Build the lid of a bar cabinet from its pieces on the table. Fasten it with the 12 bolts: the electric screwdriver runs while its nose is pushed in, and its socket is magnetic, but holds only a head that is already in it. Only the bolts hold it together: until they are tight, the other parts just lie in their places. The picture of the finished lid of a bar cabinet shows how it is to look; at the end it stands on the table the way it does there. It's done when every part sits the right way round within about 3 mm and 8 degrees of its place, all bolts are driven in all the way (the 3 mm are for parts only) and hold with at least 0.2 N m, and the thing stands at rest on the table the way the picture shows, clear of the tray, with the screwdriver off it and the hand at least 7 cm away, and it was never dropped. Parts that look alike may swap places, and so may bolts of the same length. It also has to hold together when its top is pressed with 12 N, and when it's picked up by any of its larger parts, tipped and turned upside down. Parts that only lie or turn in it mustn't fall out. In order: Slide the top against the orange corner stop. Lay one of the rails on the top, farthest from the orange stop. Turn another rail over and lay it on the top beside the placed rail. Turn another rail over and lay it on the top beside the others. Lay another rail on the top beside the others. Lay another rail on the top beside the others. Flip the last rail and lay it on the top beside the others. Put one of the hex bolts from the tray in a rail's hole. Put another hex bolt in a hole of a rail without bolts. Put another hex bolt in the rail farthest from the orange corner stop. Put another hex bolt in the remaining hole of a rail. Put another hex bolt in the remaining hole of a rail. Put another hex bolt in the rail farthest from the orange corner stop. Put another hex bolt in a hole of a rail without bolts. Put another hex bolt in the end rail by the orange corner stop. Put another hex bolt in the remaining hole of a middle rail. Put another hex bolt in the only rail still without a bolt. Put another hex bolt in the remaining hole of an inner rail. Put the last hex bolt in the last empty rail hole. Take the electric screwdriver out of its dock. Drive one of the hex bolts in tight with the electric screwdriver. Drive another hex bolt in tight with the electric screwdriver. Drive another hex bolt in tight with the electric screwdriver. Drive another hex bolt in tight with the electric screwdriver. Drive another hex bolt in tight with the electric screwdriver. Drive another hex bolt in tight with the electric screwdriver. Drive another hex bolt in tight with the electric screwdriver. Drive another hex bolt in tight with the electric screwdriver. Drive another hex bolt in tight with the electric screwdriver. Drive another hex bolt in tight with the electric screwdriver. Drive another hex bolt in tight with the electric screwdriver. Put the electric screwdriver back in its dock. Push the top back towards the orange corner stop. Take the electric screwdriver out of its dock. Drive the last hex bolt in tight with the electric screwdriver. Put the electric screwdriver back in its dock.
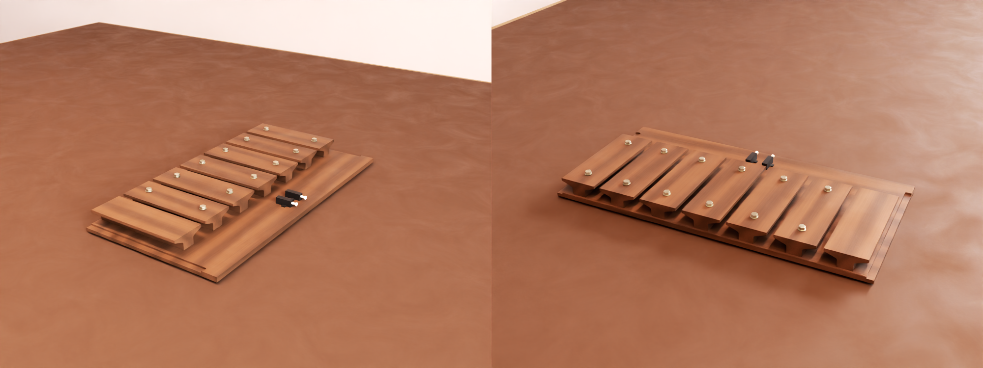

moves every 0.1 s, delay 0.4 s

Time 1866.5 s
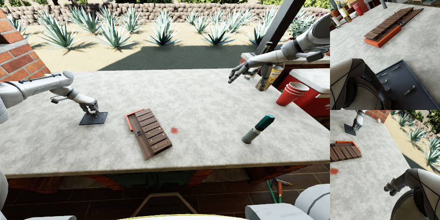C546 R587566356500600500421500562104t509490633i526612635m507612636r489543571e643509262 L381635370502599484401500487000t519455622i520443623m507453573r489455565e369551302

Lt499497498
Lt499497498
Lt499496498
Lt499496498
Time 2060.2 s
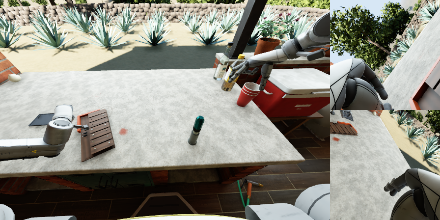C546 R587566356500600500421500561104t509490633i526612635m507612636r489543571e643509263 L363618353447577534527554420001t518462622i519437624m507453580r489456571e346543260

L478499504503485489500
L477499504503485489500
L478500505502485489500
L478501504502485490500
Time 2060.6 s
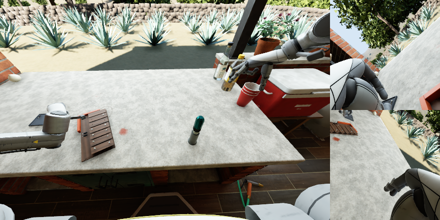C546 R587566356500600500421500562104t509490633i526612635m507612636r489543571e643509263 L353618355454585525553549431001t518462622i519437624m507453580r489456571e347543261

L478501504502485490500
L478500504502485489500
L477500504502485489500
L477500503502485490500
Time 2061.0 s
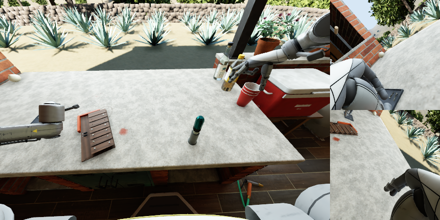C546 R587566356500600500421500562104t509490633i526612635m507612636r489543571e643509263 L344619357464591519575541448001t518462622i519437624m507453580r489456571e347542261

L477500503502485490500
L478501503503485490500
L478502503503485489500
L478504503502485489500
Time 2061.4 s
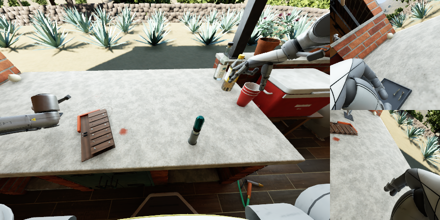C546 R587566356500600500421500562104t509490633i526612635m507612636r489543571e643509263 L334620359476596515591528468001t518462622i519437624m507453580r489456571e347542263

L478505503502486490500e504503513
L482509502502488492500
L488514500501491495500
L493516499501495497500
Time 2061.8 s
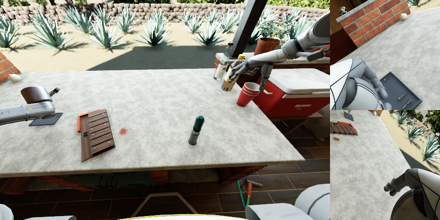C546 R587566356500600500421500562104t509490633i526612635m507612636r489543571e643509263 L324622361489598514599512491001t518462622i519437624m507453580r489456571e348543266

L498512500
L500507499
L501503499
hold
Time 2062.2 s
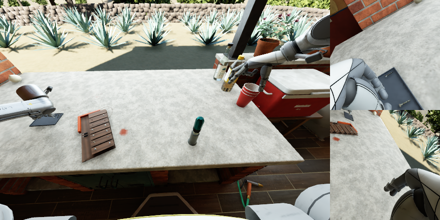C546 R587567356500600500421500561104t509490633i526612635m507612636r489543571e643509263 L318628362498599515600501507001t518462622i519437624m507453580r489456571e350547270

hold
hold
hold
hold
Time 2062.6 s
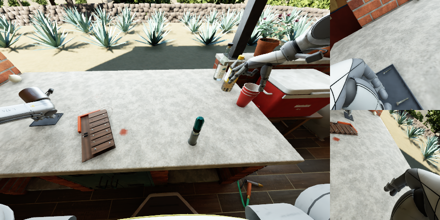C546 R587567356500600500421500562104t509490633i526612635m507612636r489543571e643509263 L317632362499599516600500508001t518462622i519437624m507453580r489456571e350549271

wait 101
L500499502
L500501506500501500500
L501504511500502501500
L501507512
L501507508500501501500
L500504502
L501502499
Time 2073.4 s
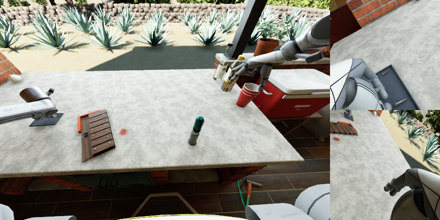C546 R587567356500600500421500562104t509490633i526612635m507612636r489543571e643509263 L317632364499599516600500507001t518462622i519437624m507453580r489456571e350550272

L501502499
hold
L500500499
Lt500499500i500502500
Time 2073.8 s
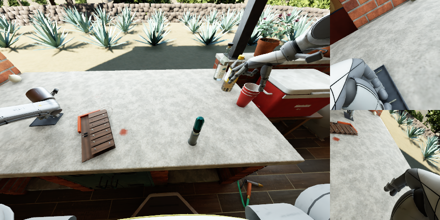C546 R587567356500600500421500562104t509490633i526612635m507612636r489543571e643509263 L317635367498599515600501505001t518462622i519437624m507453580r489456571e352553275

L500499499t501496500i501505500
hold
Lt501496500i501505500
Lt501496500
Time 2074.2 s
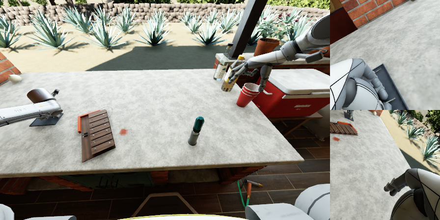C546 R587567356500600500421500561104t509490633i526612635m507612636r489543571e643509263 L317636367498599516600501505001t518462622i519437624m507453580r489456571e352553276

Lt500500501i500501500
Lt500497499i500503498m500500498r500500498
Lm500500496r500500497
Lt500496499i500504499r500500497
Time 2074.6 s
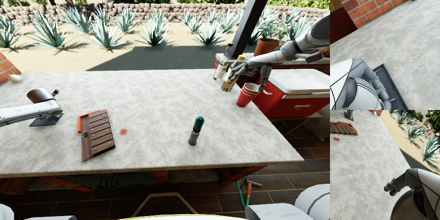C546 R587567356500600500421500562104t509490633i526612635m507612636r489543571e643509263 L317636367498599516600501505000t518458622i520442624m507453580r489456571e352553276

Li500503499m500500497r500500497
Lm500500497r500500497
Lm500500497r500499497
Lt500497498
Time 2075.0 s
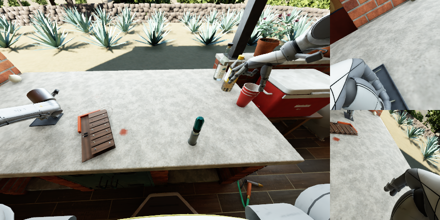C546 R587567356500600500421500562104t509490633i526612635m507612636r489543571e643509263 L317636367498599516600501505000t518457622i520444623m507453579r489456570e352553276

Lt500497498
hold
hold
Lt500496499
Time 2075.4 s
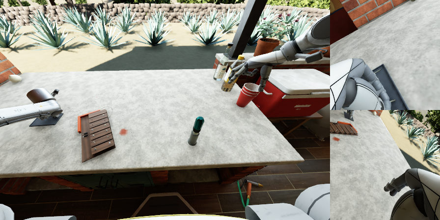C546 R587567356500600500421500562104t509490633i526612635m507612636r489543571e643509263 L317636367498599516600501505000t518456623i520445623m507452574r489456566e352553276

Lt500496499
Lt500496499i500502500
hold
Lt500496498
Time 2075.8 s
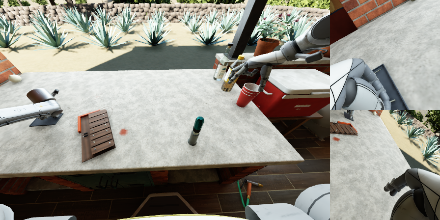C546 R587567356500600500421500562104t509490633i526612635m507612636r489543571e643509263 L317636367498599516600501505000t518457622i520445623m507452573r489455565e352553276

Lt500496498
Lt500496498
Lt500496498
Lt500496498
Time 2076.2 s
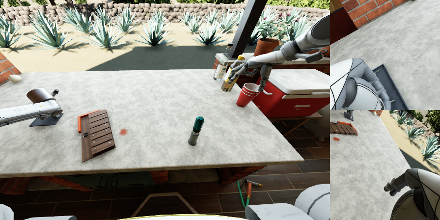C546 R587567356500600500421500562104t509490633i526612635m507612636r489543571e643509263 L317636367498599516600501505000t518456623i520445624m507452573r489455565e352553276

Lt500496498
Lt500496498
Lt500496498
Lt500496498
Lt500496498
Lt500496498i500501499
Lt500496498
Lt500496498
Lt500496499
Lt499496499
Lt499496499
L500500499t499496498
Lt499496498
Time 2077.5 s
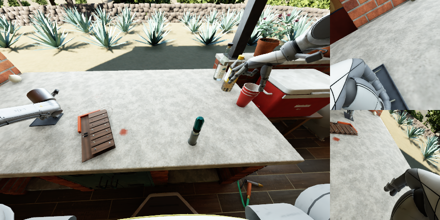C546 R587567356500600500421500562104t509490633i526612635m507612636r489543571e643509263 L317636367498599516600501505000t519456622i520445623m507452573r489455565e352553276

Lt499496498
Lt499496498
Lt499496498
Lt499496499
Lt499496499
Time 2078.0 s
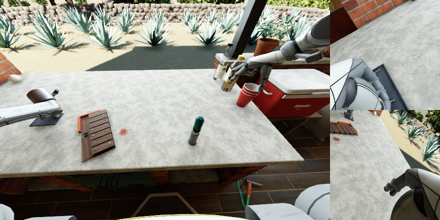C546 R587567356500600500421500562104t509490633i526612635m507612636r489543571e643509263 L317636367498599516600501505000t519456622i520445623m507452573r489455565e352553276

Lt499496499
Lt499496498
Lt499496498
Lt499496498
Lt499496498
Lt499496498
Lt499496499
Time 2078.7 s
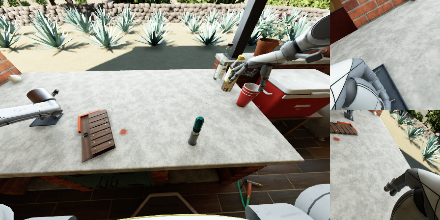C546 R587567356500600500421500562104t509490633i526612635m507612636r489543571e643509263 L317636367498599516600501505000t519456622i520444623m507452573r489455565e352553276

Lt499496499
Lt499496499
Lt499496498
Lt499497498
Lt499497498
Lt499496498
Lt499496499
Lt499496499
Lt499496499
Lt499496498
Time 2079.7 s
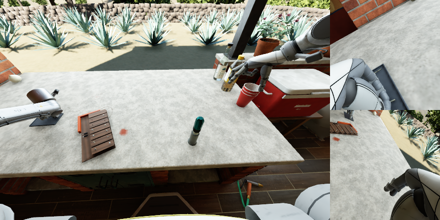C546 R587567356500600500421500562104t509490633i526612635m507612636r489543571e643509263 L317636367498599516600501505000t519456622i520445623m507452573r489455565e352553276

Lt499496498
Lt499496498
Lt499496499
Lt499496499
Lt499496499
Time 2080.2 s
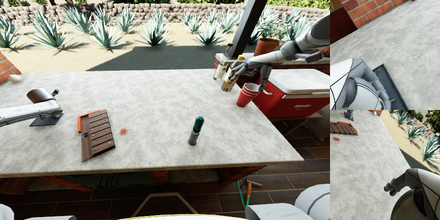C546 R587567356500600500421500562104t509490633i526612635m507612636r489543571e643509263 L317636367498599516600501505000t519456622i520444623m507452573r489455565e352553276

Lt499496498
Lt499497498
Lt499497498
Lt499496498
Lt499496499
L500498499t499497499
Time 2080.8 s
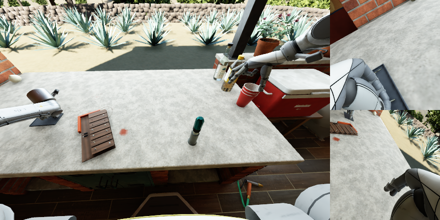C546 R587567356500600500421500562104t509490633i526612635m507612636r489543571e643509263 L317636367498599516600501505000t519456622i520445623m507452573r489455565e352553276

L500494499t499497499
L501489499500501500500t499498499m500500501r500500501
L504483499499503502500i500501500
L509480499499506503500
L514482498498510505500m500500501r500500501
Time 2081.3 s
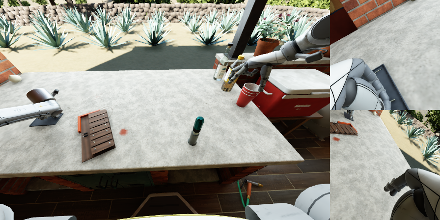C546 R587567356500600500421500561104t509490633i526612635m507612636r489543571e643509263 L317636367498599516600501505000t519456622i520444623m507452573r489455565e352553276

L518487498498514507500e497489493
Re499503502 L519491498498515508500m500500501
L520492498497516508500m500500501r500501501e498494494
L521494498497516508500t499498499
